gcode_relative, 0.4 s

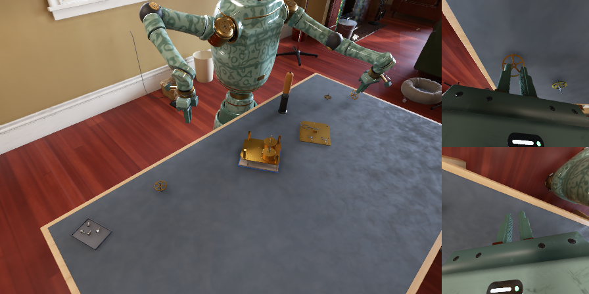R 228 -556 155, 0 0 -100, -57 82 0, 14. L 558 380 65, -31 9 -95, -30 -95 1, 18. Base. Camera 1032 -1094 866, -55 49 -68, 67 74 0

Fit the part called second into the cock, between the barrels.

T2 G91 G1 X-7.9 Y4.1 Z-23.8 A0.0 B0.0 C0.0 S13.1
